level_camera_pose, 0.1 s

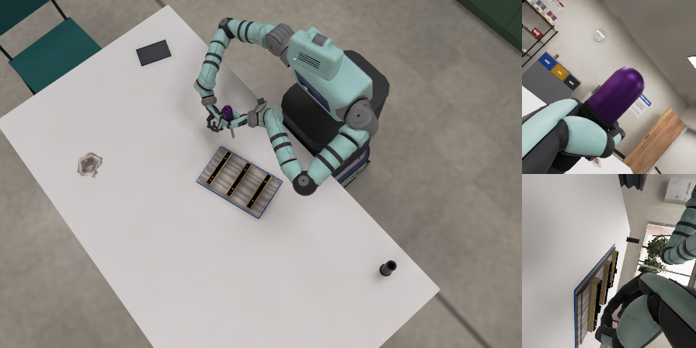R -289 1841 870, -36 60 -71, 86 -8 -51, 0, tips 15 34 90, 16 45 91, 5 37 59. L -233 1603 839, -84 -8 53, 52 11 85, 0, tips 30 -51 88, 16 -29 66, 5 -26 64. Base. Camera 1909, -4 94 34, 100 5 0
R428960468464560429586492449000t500500500i500500500m500500500 L442901460416492553552511585000t500500500i500500500m500500500 B500500500

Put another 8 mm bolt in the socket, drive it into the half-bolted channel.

R432959468467550420590492458000t500501499i500499500m500500499 L440900466415493552552511585000t499489493i501493475m501488478
